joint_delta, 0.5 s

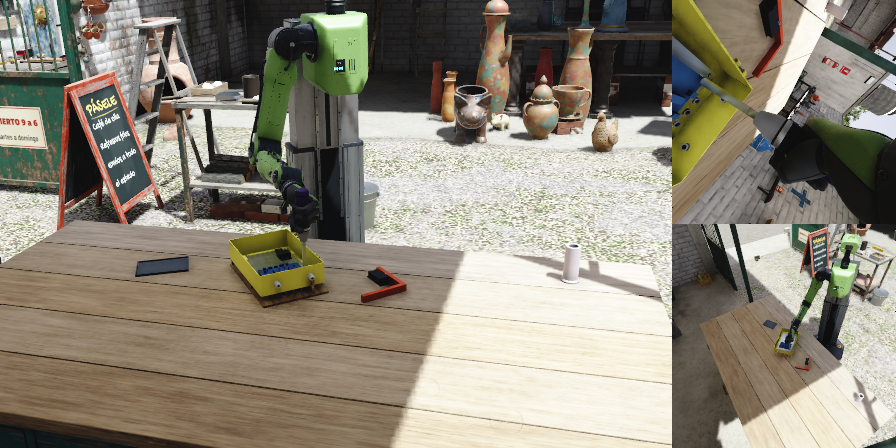R joints 4 18 91 -17 -73, 617 -332 958, 74 -66 -13, 65 75 -13, 0, tips 36 64 103, 20 35 73, 6 35 72, -9 30 67. Torso joints 793. Base. Camera 2179 -751 1590, -88 30 -37, 33 94 -3

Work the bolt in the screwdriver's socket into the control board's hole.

R498500505494502500t497510494i501509478m500509480r499513485
